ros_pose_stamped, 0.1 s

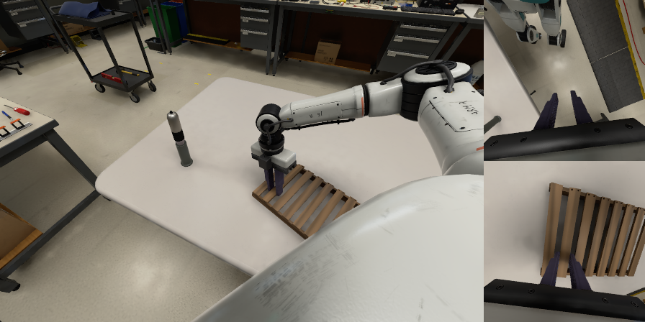R 389 -330 40, -21 -5 -98, -95 -23 22, 24. L 386 263 281, 0 0 -100, -26 96 0, 33. Base. Head -32 48. Camera 137 -42 587, 57 -35 -74, -53 -85 0
right_pose: {position: {x: 0.3891, y: -0.3300, z: 0.0402}, orientation: {x: 0.780, y: -0.616, z: -0.069, w: 0.087}}
right_gripper: {position: 0.0237}
left_pose: {position: {x: 0.3856, y: 0.2631, z: 0.2813}, orientation: {x: 0.134, y: -0.991, z: 0.001, w: 0.003}}
left_gripper: {position: 0.0327}
base: {forward: 0.0000, left: 0.0000, turn_left: 0.000}
head: {pan: -0.559, tilt: 0.838}

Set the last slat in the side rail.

right_pose: {position: {x: 0.3895, y: -0.3298, z: 0.0408}, orientation: {x: 0.780, y: -0.616, z: -0.071, w: 0.086}}
right_gripper: {position: 0.0387}
left_pose: {position: {x: 0.3856, y: 0.2631, z: 0.2814}, orientation: {x: 0.133, y: -0.991, z: 0.001, w: 0.003}}
base: {forward: -0.0003, left: 0.0000, turn_left: 0.000}
